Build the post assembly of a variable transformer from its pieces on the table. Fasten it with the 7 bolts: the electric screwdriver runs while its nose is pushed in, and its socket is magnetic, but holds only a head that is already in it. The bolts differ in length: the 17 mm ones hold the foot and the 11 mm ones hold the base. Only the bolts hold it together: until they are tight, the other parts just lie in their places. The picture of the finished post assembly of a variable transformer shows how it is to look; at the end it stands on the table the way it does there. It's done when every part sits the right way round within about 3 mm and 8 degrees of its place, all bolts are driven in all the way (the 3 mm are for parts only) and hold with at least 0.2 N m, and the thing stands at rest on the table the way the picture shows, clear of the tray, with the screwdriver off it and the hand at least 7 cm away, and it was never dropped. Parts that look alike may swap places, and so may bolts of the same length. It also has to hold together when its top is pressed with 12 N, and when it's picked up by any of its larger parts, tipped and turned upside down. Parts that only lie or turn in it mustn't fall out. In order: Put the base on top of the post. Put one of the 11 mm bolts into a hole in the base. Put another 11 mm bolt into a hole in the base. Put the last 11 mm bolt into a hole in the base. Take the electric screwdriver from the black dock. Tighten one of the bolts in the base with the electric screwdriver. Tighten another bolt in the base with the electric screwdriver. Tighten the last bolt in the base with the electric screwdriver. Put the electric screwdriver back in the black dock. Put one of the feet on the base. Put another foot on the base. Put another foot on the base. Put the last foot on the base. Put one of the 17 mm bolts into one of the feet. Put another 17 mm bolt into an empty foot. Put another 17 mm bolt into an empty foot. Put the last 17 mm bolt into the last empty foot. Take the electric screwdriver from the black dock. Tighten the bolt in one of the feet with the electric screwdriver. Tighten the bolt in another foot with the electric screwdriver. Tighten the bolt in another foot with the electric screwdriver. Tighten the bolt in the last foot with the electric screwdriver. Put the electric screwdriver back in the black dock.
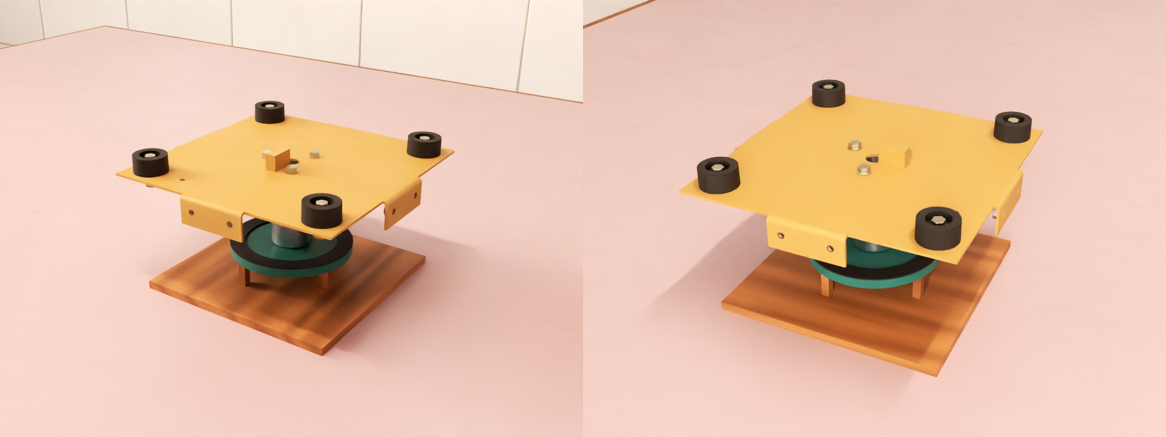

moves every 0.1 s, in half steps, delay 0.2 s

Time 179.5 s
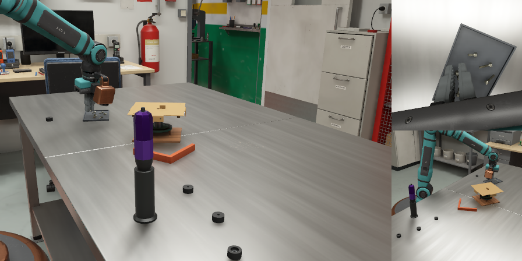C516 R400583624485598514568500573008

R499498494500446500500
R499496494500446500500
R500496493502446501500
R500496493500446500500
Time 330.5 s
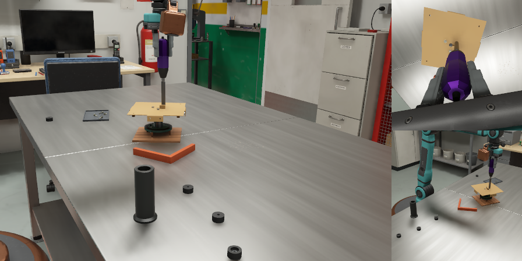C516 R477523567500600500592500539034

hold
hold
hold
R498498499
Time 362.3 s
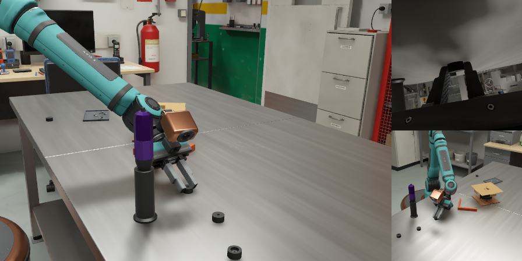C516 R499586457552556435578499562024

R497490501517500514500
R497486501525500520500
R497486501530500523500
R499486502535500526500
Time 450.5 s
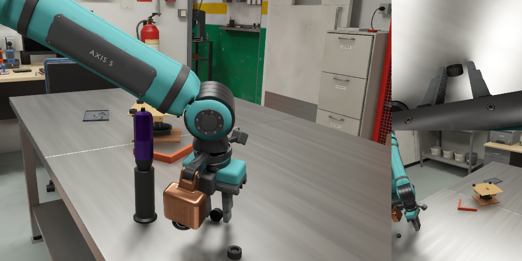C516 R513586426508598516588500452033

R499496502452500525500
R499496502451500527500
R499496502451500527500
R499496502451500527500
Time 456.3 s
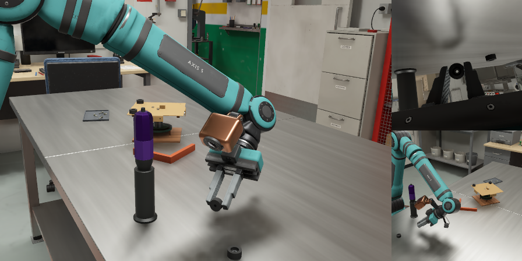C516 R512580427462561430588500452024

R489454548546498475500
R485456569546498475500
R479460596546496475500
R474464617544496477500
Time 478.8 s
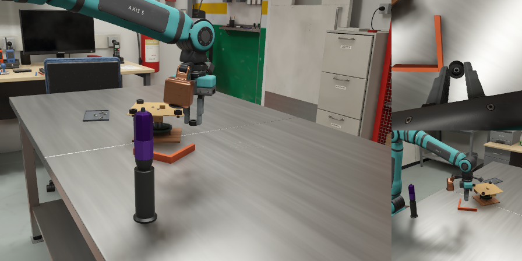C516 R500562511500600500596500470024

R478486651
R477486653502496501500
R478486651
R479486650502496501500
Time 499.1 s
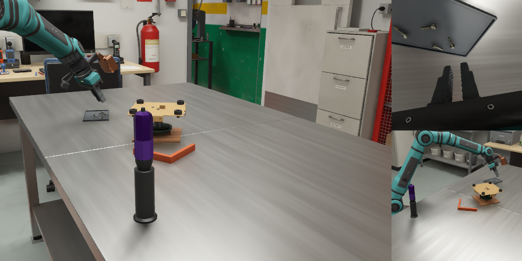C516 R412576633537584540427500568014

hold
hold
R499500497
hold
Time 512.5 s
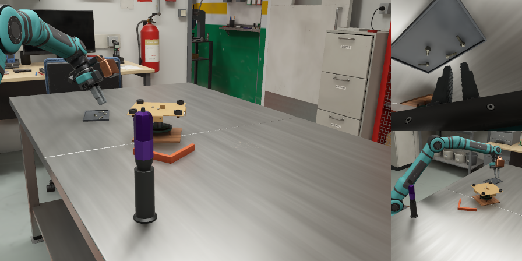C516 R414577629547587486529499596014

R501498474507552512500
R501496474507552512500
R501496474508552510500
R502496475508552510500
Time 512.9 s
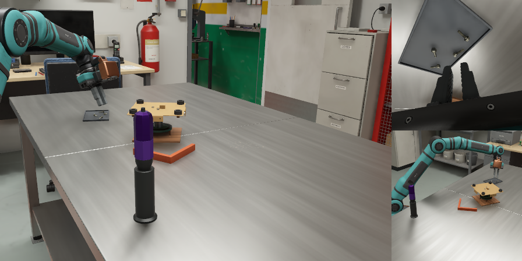C516 R414578625537590477554499584014

R501496474508552510500
R500496476509552508500
R500496476509552508500
R500498476510550507500
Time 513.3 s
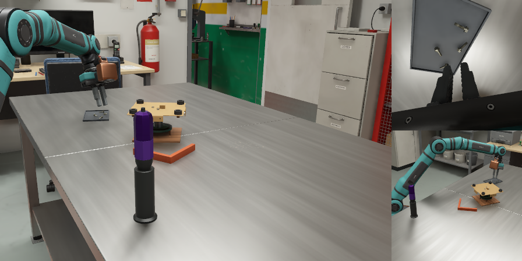C516 R414578622525593473575499566014

R500498476510550507500
R500498476510550507500
R500498476511552505500
R501498477511552505500
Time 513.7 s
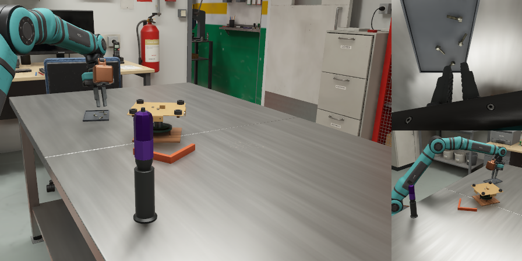C516 R414578619514595472590499544014

R500500476512550503500
R498500477512548503500
R497510476511542502500
R498518477509534501500
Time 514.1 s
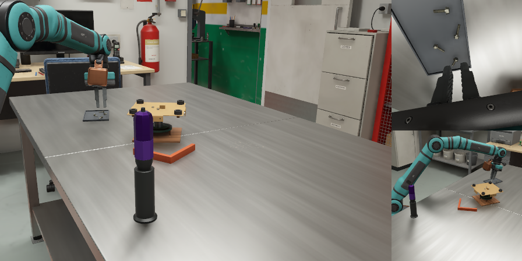C516 R414578615505597475598500519014

R499526480506524502500
R500528486
R501522491
R501512496
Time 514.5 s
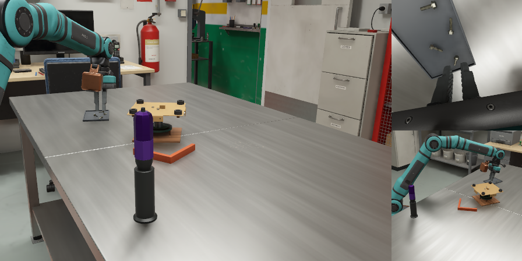C516 R414581612500598479600500501014

hold
hold
hold
hold
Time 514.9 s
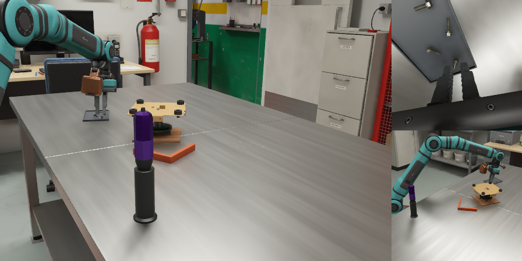C516 R414584612499598480600500499014

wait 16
R499498497
R499504497
R499508497
R501512498
R501512498
R501510498
R498508499
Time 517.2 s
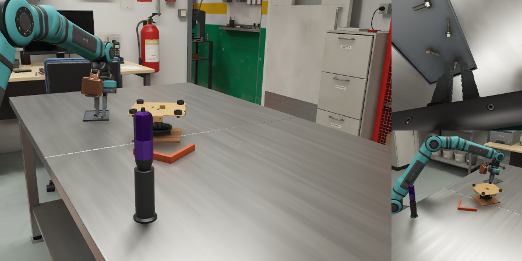C516 R414585612499598479600500499014

R498506499
R498504499
R499504497
hold
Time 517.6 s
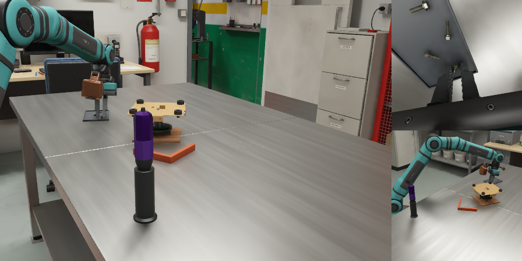C516 R414587612499598479600500499014

hold
R499496497
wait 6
R499496497501500498486
hold
hold
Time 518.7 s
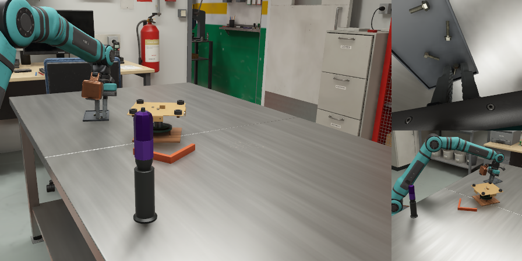C516 R414587612499598479600500499014

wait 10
R498494499500498500500
R498492499500494500500
R501484498500486500500
R501478498500478500500
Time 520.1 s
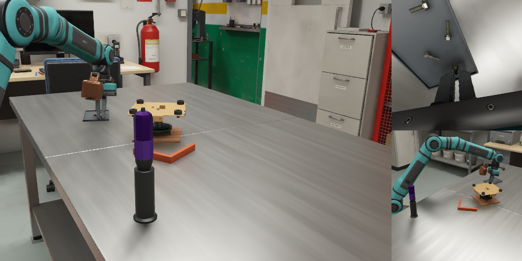C516 R414587612500598480600500499008

R501474498500470500500
R501478498500462500500
R501484498500456500500
R503490499500452500500
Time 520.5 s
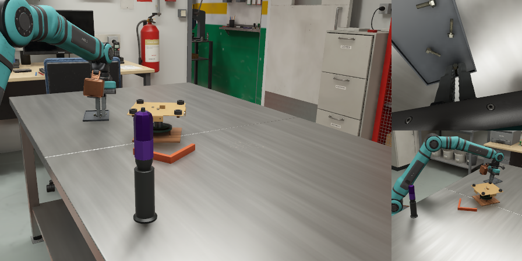C516 R415585612502598480600500509008

R502494501500450500500
R500496500501450498500
R500496500501448498500
R501494498501448498500
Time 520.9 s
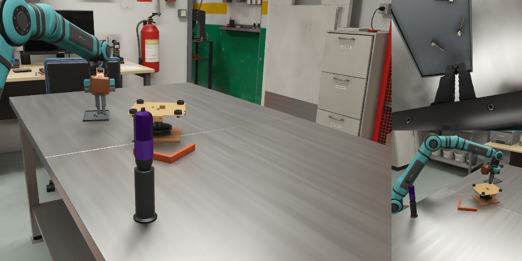C516 R415583612506598481595500532008

R500494500500448500500
R500496500500448500500
R500496500500448500500
R499496502500448500500
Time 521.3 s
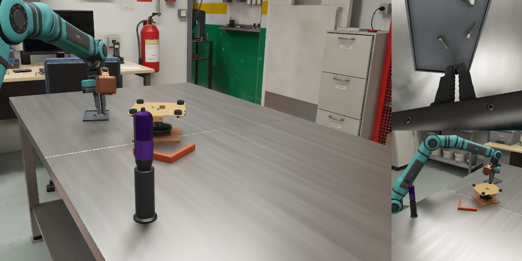C516 R415583612512598483582500557008

R499496502501448498500
R499496504501448498500
R499496504501448498500
R498496503500448500500
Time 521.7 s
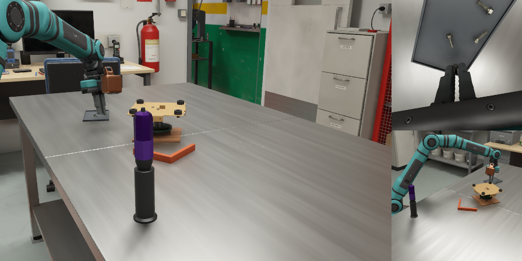C516 R415583613516598487564500577008

R499500502500448500500
R497502501500450500500
R500506500502456501500
R500510500502462501500
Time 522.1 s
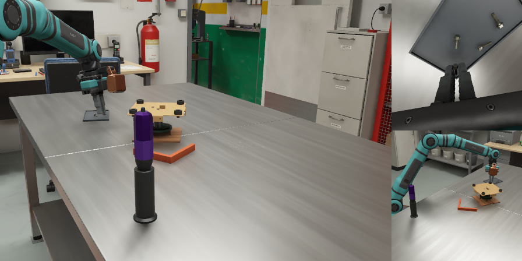C516 R415583614519598491541500591008

R500512500502470501500
R500512500500476500500
hold
R499502497
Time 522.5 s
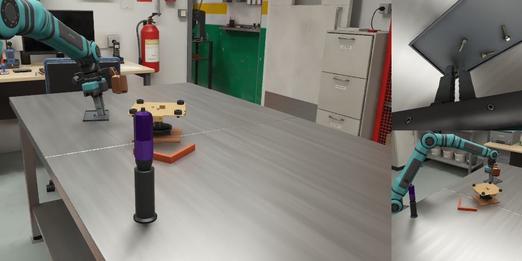C516 R415585614520598496520500598008

R499500497
hold
hold
hold
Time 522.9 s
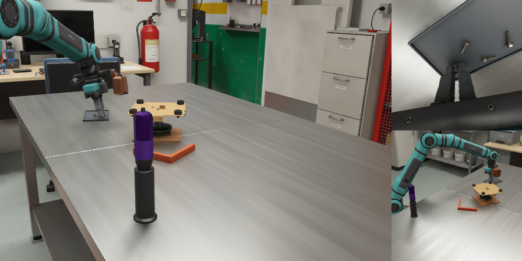C516 R415586614520598497513500599008

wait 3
R499500497
R499502497
R499506497
hold
hold
R499496497
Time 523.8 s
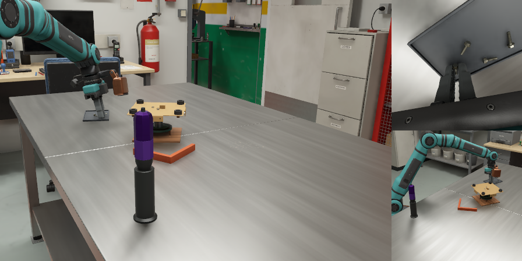C516 R415587614520598497513500599008

hold
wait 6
R498496499500498500515
R500496500500498500506
hold
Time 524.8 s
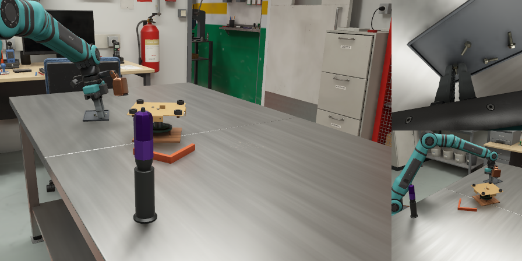C516 R415587614520598497513500599008

hold
R499498497
hold
hold
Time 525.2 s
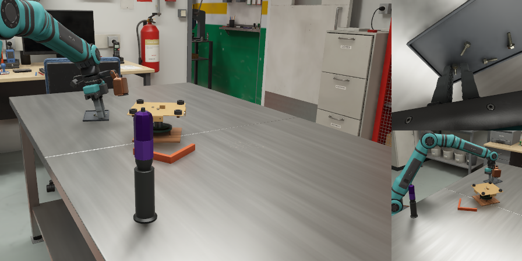C516 R415587614520598497513500599014

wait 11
R499492497
R499482497
R497470498
R497456498501502498500
R496448499501506496500
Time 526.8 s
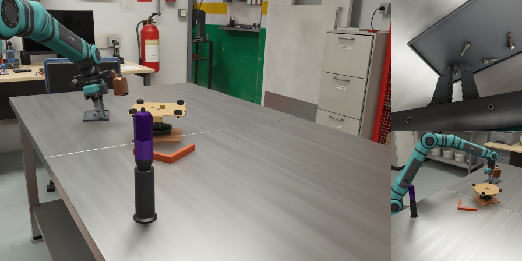C516 R415587614520598497513500599014

R493450503499512490500
R491458506498520484500
R488470507496526478500
R486480507493532474500
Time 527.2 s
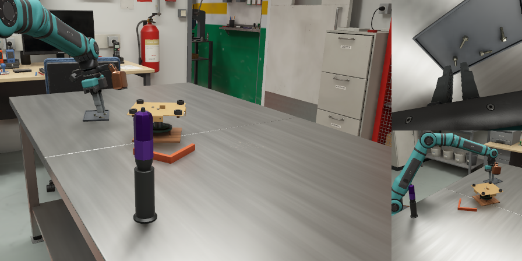C516 R415581614522598497515500599014

R486486507491536470500
R484492509488540468500
R485492512488540468500
R485492512485542468500
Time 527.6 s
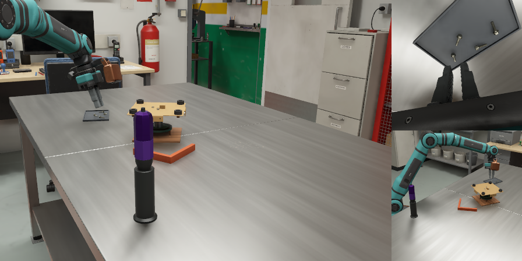C516 R413577616533594490530500596014

R483492510484542470500
R482494509481540471500
R484498509478538468500
R484502509476534467500
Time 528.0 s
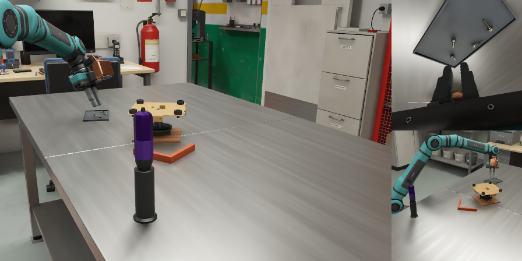C516 R411576618544587475549500587014

R487510508472526467500
R490514508472518467500
R495520504472512469500
R496520502476506474500
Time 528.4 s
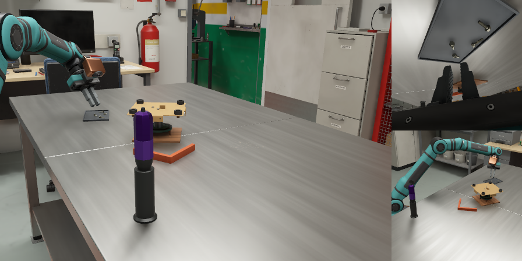C516 R408577619551575457565500576014

R497524498483504482500
R498520496489502488500
R499514494
R499506497
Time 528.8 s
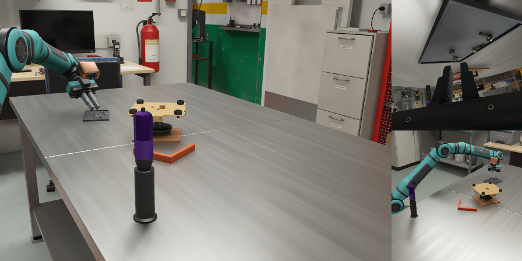C516 R407580620558561446568500573014

R499502497
hold
hold
hold
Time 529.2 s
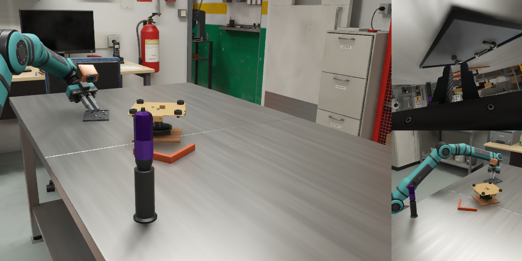C516 R407582620560558444569500573014

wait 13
R499500497
R499504497
R499508497
R501510498
R500510500
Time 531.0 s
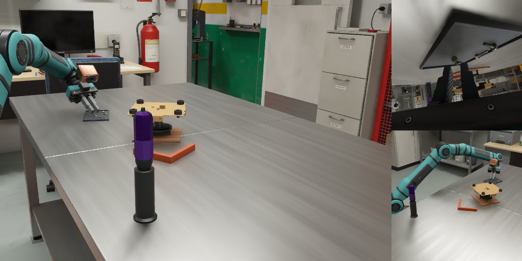C516 R407583620560558444569500573014

R499508497
R499506497
R499506497
R499504497
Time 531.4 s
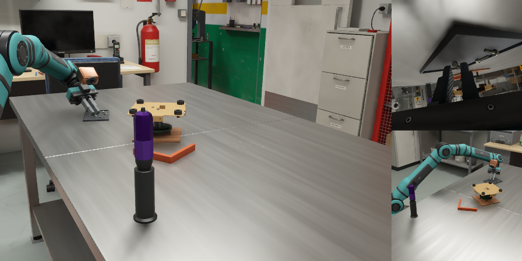C516 R408585620560558444569500573014

hold
R499496497
hold
hold
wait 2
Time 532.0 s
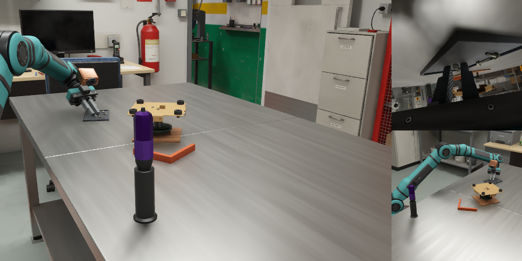C516 R408586620560558444569500573014

hold
hold
R499496497500500500486
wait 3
R498498499
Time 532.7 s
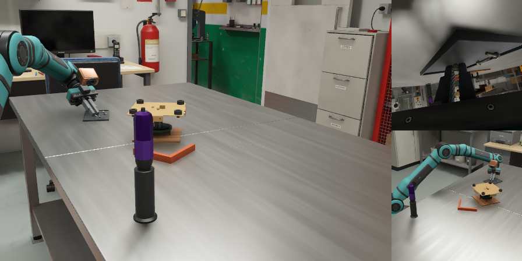C516 R408586620559558444569500573008

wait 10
R499494497
R499484497
R499472497502500501500
R502458497503500502500
R504452493507500507500
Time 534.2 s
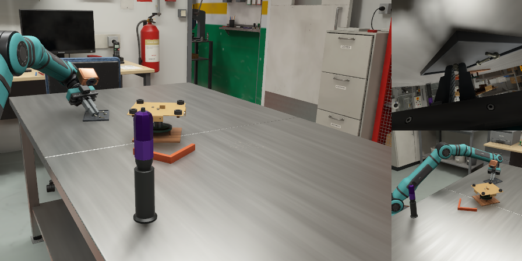C516 R407586620560557444569500573008

R509448489514500514500
R513446485522498522500
R520440477529498529500
R528440468533498534500
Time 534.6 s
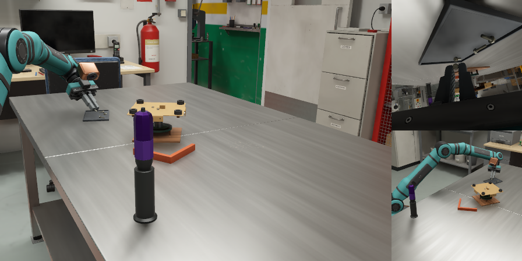C516 R408580620558561445569500573008

R546440454536500539500
R563444439536500539500
R577452424535500538500
R589460415534500535500
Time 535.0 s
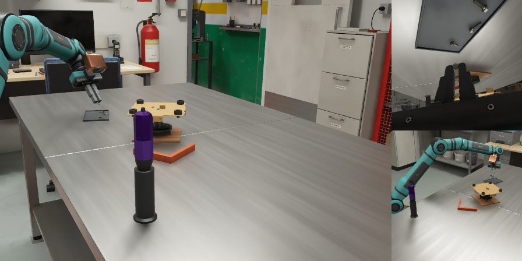C516 R412572616547577456568500573008

R596468411531498533500
R600470408530498530500
R601472407530500530500
R601472407529500529500
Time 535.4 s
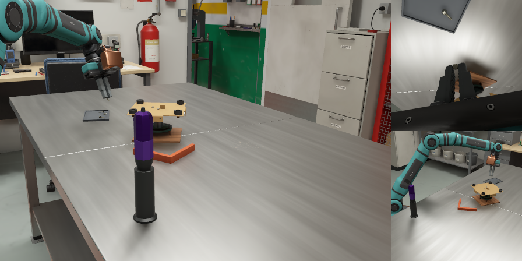C516 R425565604531591471568500573008

R601470407529500529500
R602470405528498531500
R601470404528498531500
R601470404528500531500
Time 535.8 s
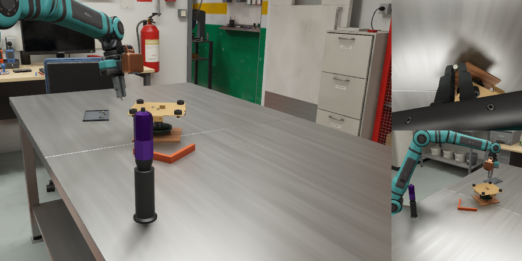C516 R440562591515598486568500574008

R601472407529500529500
R605474409529500529500
R605474409529500529500
R606476407529500529500
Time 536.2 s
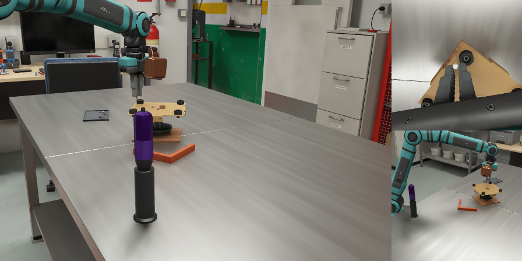C516 R456558577499600500567500574008

R605476402527500528500
R602478402527498528500
R596482408525498527500
R585490420522498524500
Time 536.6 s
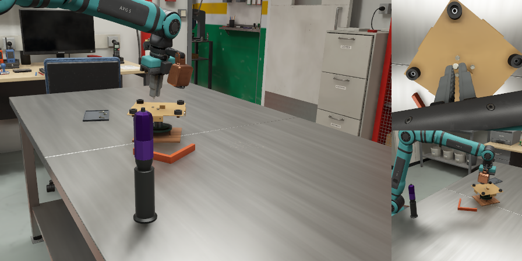C516 R472555563484597515567500574008

R573506434517500518500
R559520448511500512500
R540530462506500509500
R523528477
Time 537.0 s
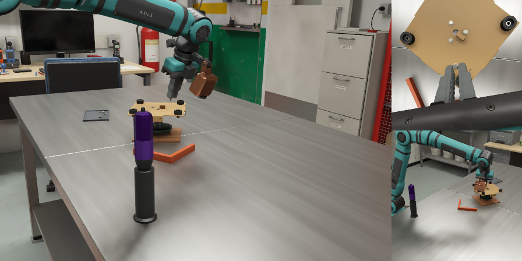C516 R486553550471592527567500575008

R511520488
hold
hold
R499498497
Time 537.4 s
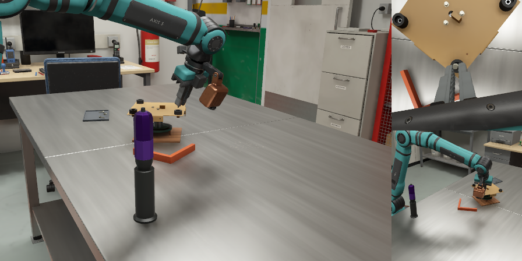C516 R491558546467590529567500575008

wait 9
R498500499
R497504501
R496508499
hold
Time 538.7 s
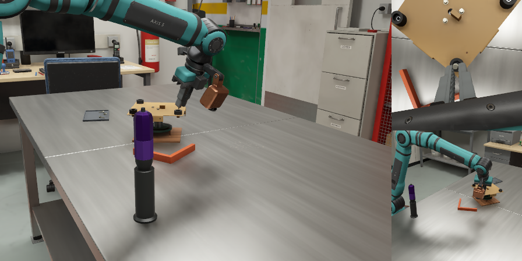C516 R491558546467590529567500575008

hold
R498500499
hold
hold
